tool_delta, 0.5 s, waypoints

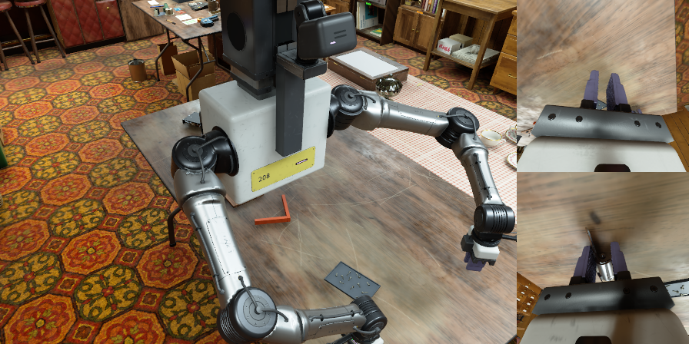R 244 1062 562, 1 100 -1, -56 2 83, 27. L 585 925 749, 0 100 0, -17 0 -99, 17. Base. Camera 1083, -1 62 79, 100 2 0

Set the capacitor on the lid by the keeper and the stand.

R500500480500500500473 L492508494497495493518 B500500500
